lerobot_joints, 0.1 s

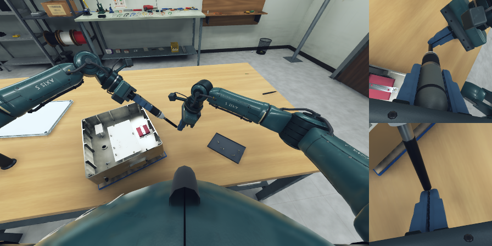R joints 65 18 -74 82 -103 75 -32, 491 18 73, 0 38 -93, 100 1 0, 2. L joints 72 51 -70 96 -70 70 -11, 489 141 198, 1 -65 -76, -76 -49 41, 29. Torso joints 362. Base. Head 0 48. Camera 108 0 528, 67 0 -74, 0 -100 0
{"right_j1.pos": 65.0, "right_j2.pos": 18.5, "right_j3.pos": -74.1, "right_j4.pos": 82.2, "right_j5.pos": -102.9, "right_j6.pos": 74.8, "right_j7.pos": -32.0, "right_grip.pos": 1, "left_j1.pos": 72.4, "left_j2.pos": 51.3, "left_j3.pos": -69.5, "left_j4.pos": 95.5, "left_j5.pos": -69.7, "left_j6.pos": 70.4, "left_j7.pos": -11.5, "left_grip.pos": 27, "t1.pos": 362.0, "forward.pos": 0.0, "left.pos": 0.0, "turn_left.pos": 0.0, "pan.pos": 0.0, "tilt.pos": 48.0}

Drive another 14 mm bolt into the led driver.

{"right_j1.pos": 65.1, "right_j2.pos": 18.5, "right_j3.pos": -74.0, "right_j4.pos": 82.3, "right_j5.pos": -102.9, "right_j6.pos": 74.8, "right_j7.pos": -31.9, "right_grip.pos": 0, "left_j1.pos": 72.1, "left_j2.pos": 51.2, "left_j3.pos": -69.6, "left_j4.pos": 95.6, "left_j5.pos": -69.9, "left_j6.pos": 70.0, "left_j7.pos": -11.4, "left_grip.pos": 14, "t1.pos": 362.1, "forward.pos": -0.1, "left.pos": 0.1, "turn_left.pos": 0.0, "pan.pos": 0.0, "tilt.pos": 48.0}
